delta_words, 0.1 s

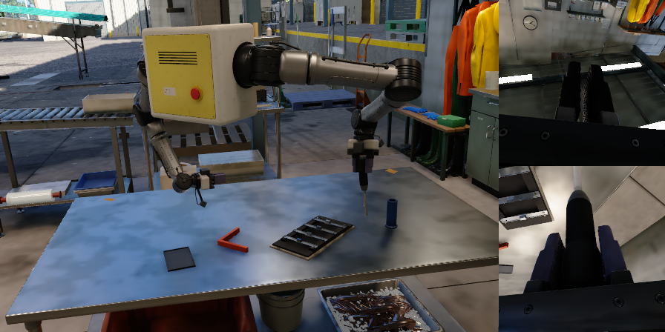R 371 532 1556, -7 96 -27, 80 -11 -59, 34. L -150 649 1874, 92 4 39, -39 0 92, 8. Base. Camera 819, -2 31 95, 100 5 0

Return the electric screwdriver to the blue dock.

R right 45 up 17 away 4 tipaway 2 tipleft 2 close 34 L right 0 tipaway 0 open 1 B500500500
